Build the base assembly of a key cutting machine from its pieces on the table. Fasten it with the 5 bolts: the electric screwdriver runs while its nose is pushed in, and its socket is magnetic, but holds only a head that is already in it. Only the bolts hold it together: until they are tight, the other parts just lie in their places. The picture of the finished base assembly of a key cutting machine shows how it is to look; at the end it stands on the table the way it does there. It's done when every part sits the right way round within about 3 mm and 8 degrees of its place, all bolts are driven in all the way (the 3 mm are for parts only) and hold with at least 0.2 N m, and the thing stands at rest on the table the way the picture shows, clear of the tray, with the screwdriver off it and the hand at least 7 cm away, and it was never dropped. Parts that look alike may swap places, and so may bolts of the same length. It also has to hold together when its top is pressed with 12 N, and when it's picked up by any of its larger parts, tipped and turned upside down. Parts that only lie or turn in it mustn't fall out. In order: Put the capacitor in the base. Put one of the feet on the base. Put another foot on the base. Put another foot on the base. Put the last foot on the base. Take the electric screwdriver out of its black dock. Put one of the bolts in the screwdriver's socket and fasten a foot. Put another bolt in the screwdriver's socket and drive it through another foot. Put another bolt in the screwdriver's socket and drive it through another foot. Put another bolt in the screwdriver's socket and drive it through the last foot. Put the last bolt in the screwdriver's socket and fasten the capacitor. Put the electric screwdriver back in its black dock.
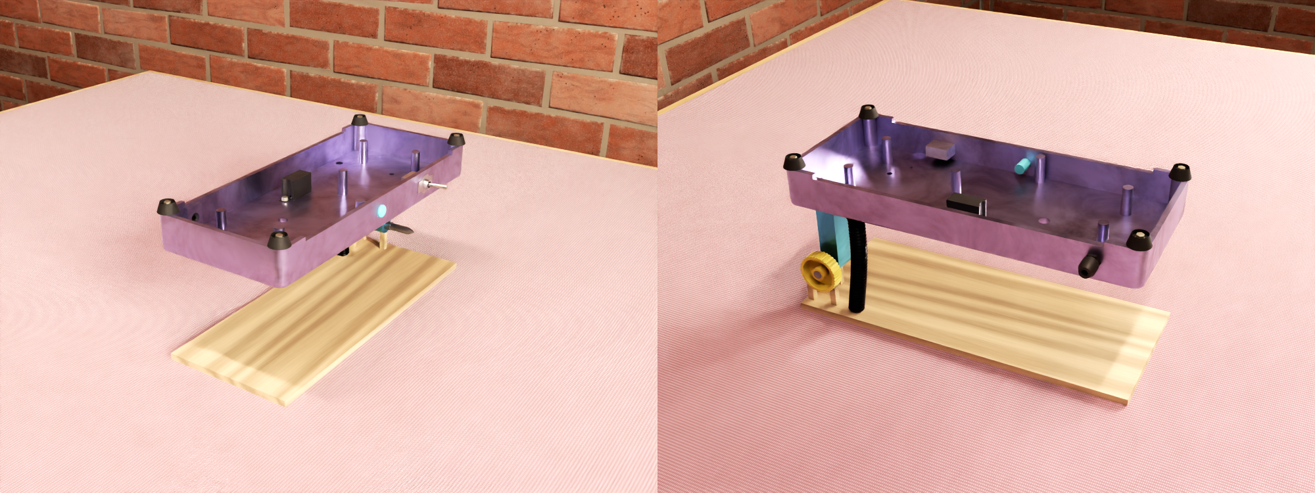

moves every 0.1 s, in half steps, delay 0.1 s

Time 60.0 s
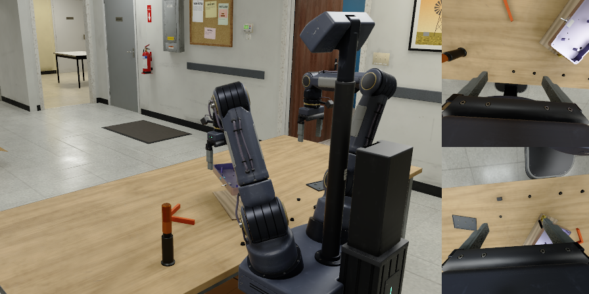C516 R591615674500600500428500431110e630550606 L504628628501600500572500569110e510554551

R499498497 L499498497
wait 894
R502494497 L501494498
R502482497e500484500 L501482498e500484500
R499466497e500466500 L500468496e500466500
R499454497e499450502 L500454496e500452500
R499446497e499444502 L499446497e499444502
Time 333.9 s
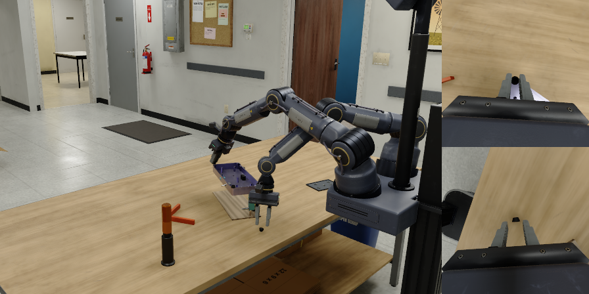C516 R543692636494598479404501528030e605583654 L494659731464587535568499573015e560572657

hold
L503500499
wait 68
L503498499500500500513
hold
hold
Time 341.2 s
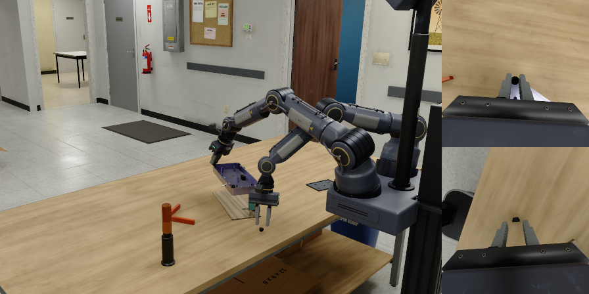C516 R543692636494598479404501528030e605583654 L494660731464587535568499573015e560573657

hold
hold
hold
R502500501 L503494499
R501508503 L503488499
R501516503 L503482499
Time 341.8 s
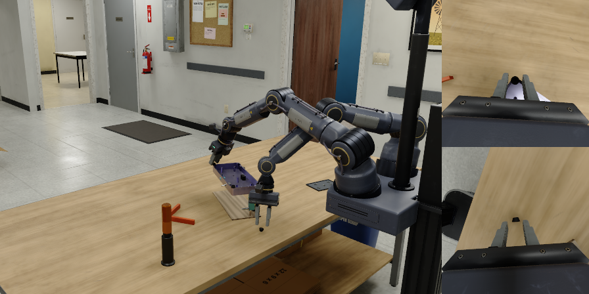C516 R543692636494598479404500528030e605583654 L494660731464587535568499573028e560572657

R502516501 L503478499
R502512501 L504478500
R502510501 L503480502
R504508500 L502486501
R504504500
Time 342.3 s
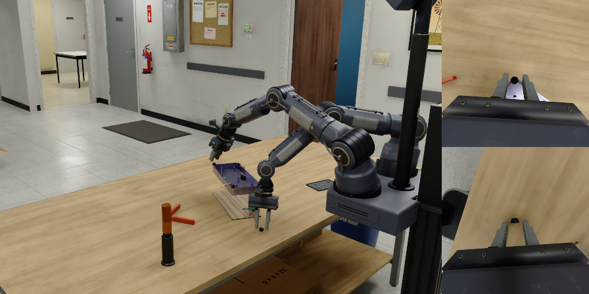C516 R543696636494598479404500528030e604586654 L494656731464587535568499573028e560570656

hold
R502498501500500500497
hold
hold
R503498499
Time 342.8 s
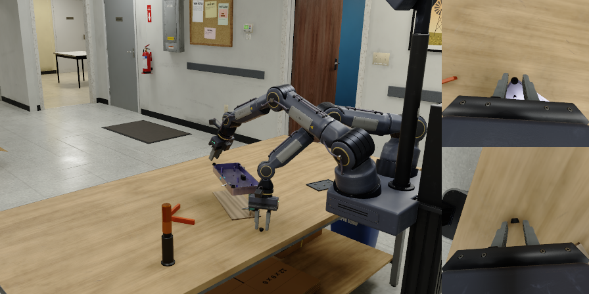C516 R543697636495598479404501528030e604587654 L494655731464587535568499573028e560570656

hold
R503498499500500500497
hold
R503498499500500500497
hold
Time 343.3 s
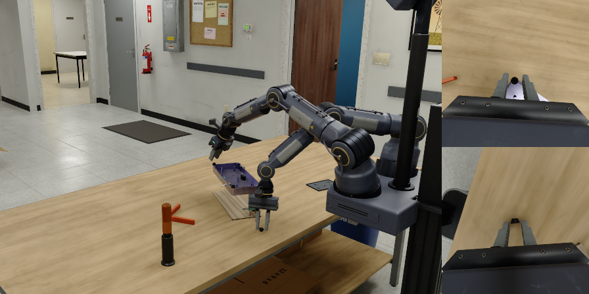C516 R543697636495598479404501528024e604587654 L494655731464587535568499573028e560570656

R502498501502500501497
hold
R503498499500500500497
hold
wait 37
R503492499 L508496498
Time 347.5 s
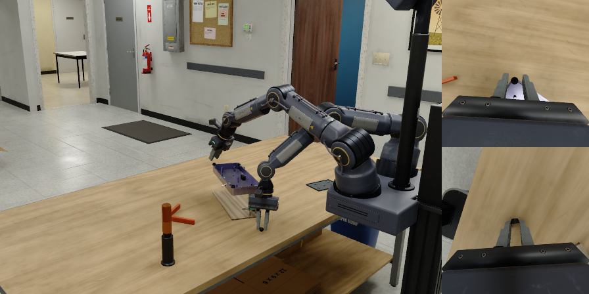C516 R543697636495598479404501528017e604587654 L494655731464587535568499573028e560570656

R503474499 L518496497501498494500
R510454499496504502500 L531494496501496487500
R525438497486512503500 L542492493502496482500
R540424492478518505500 L554490493502494478500
R548418490474524505500 L562492494502492473500
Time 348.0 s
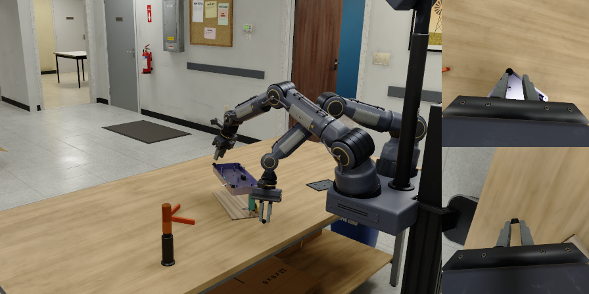C516 R546686636491596473406501534017e606577656 L501654730473590535566491575028e560567654

R555422494470526503500 L566492491501492472500
R559424503466528502500 L570492489500490469500
R561434519466526502500 L571492492500490469500
R561448538465524500500 L571492492499492471500
R558462555466522498500 L572494490497492470500
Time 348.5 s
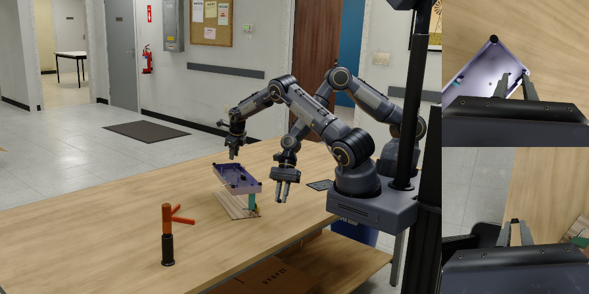C516 R561666638479584451417511554017e616555679 L518652728495594534554474580028e560561650

R554476569468520499500 L574494491497490470500
R550488575471518498500 L569494491497490470500
R549494577472516497500 L569494491494492471500
R550496575472514497500 L568496488493492472504
R551496578472514497500 L570498489493492472500
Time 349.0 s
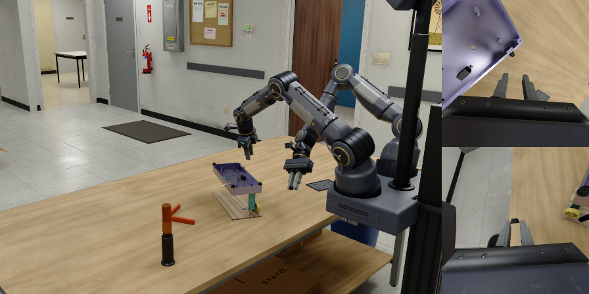C516 R575662657470568433428529563017e631558715 L537651726518593531538464585028e560557648

R552494579473514495500 L570498489494492471500
R551494578473512495500 L570498489493492470500
R548494574473510495500 L566496489491492473500
R549496577471512494500 L568496488491492473500
R549494577471510494500 L570496489490492470500
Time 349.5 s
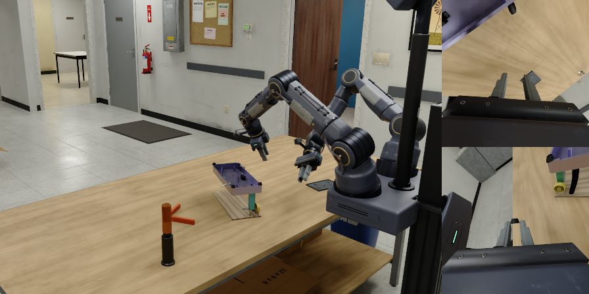C516 R588660679463550422437549561017e649564734 L556650723540588527521462590032e560557647

R549494577471508494500 L568496488489492472500
R542494580469510493500 L567496487489492472503
R532494585465510492500 L568494488487494471500
R518492589463508491500 L566496489486494473500
R503492591460506489500 L565500490488494474500
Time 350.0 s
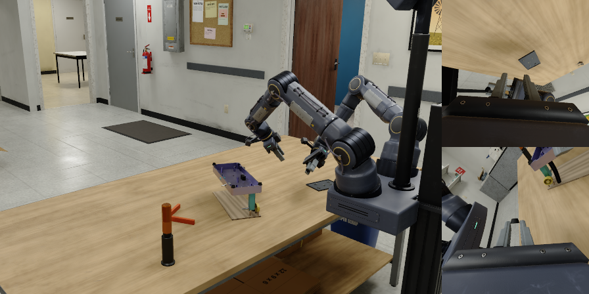C516 R599659702458527414446569548017e661573743 L574649720560577521506469595032e560558647

R489492583458506488500 L555504491491496480497
R478492574458506488500 L542512497493498489500
R474492550465504492500 L532514501497500493500
R475494510480502497500 L522514502499500497507
R480496483494500499500 L513510501
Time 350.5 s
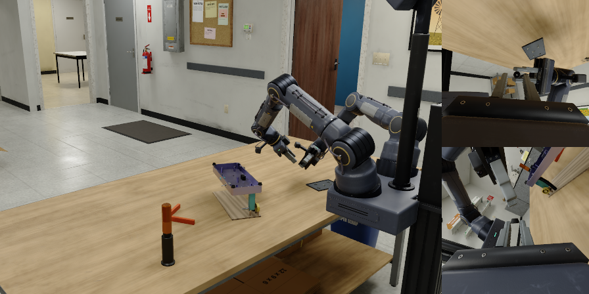C516 R596657721455502410455586524017e660592748 L586652720569570518499476597031e560561650

R490496482 L506504499
hold
R499498497
L501498498500500500503
hold
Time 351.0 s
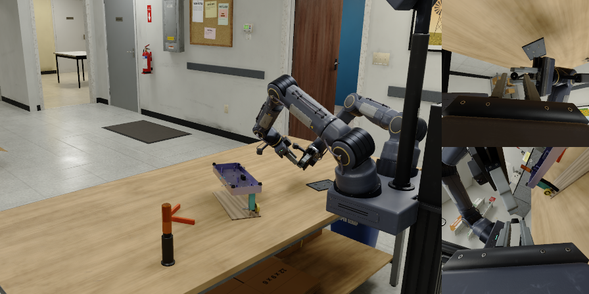C516 R593657719456500410456587522017e659593747 L587653720569570518499476597035e560562651

L499500497500500500497
L499500497
hold
hold
hold
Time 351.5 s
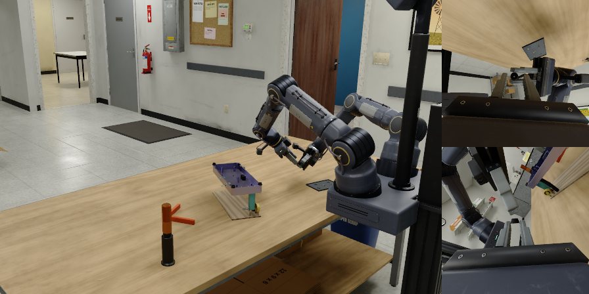C516 R593657719455500410456587522017e659593747 L587653720569570518499476597032e560562651

hold
hold
hold
L501498498500500500503
hold
hold
hold
L501498498500500500497
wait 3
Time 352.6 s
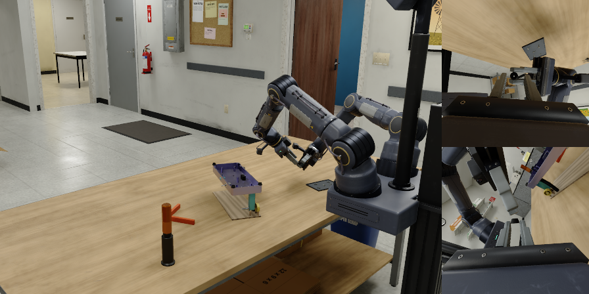C516 R593657719455500410456587522017e659593747 L587653720569570518499476597035e560562651

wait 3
L499498497502500501503
hold
L504502498
L508508498
L511510497500500500497
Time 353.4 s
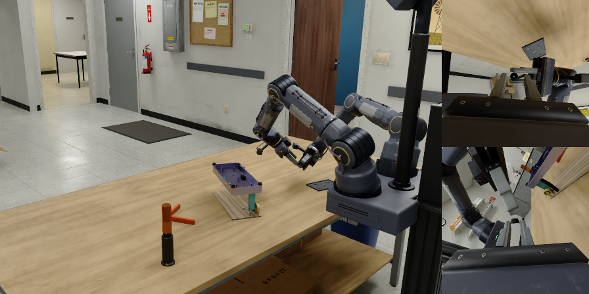C516 R593657719455500410456587522017e659593747 L588654720569570518499475597035e560562651

L510510499
L510508499
L508506498
L507504497
hold
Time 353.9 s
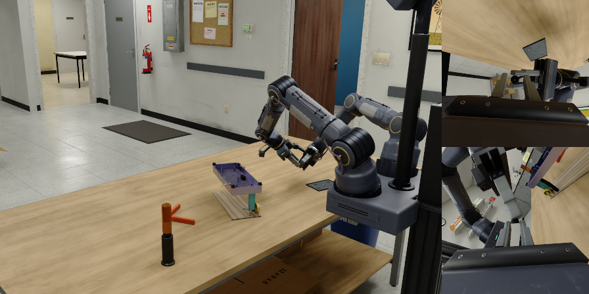C516 R593657719455500410456587522017e659593747 L590656721569570518499476597032e560563652

hold
L499498497500500500497
hold
L501500498500500500497
L501500498
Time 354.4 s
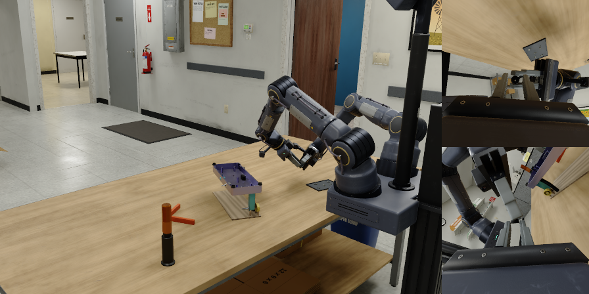C516 R593657719455500410456587522017e659593747 L590656721569570518499476597026e560563652

L501498498500500500497
hold
L499498497500500500497
hold
L501500498500500500497
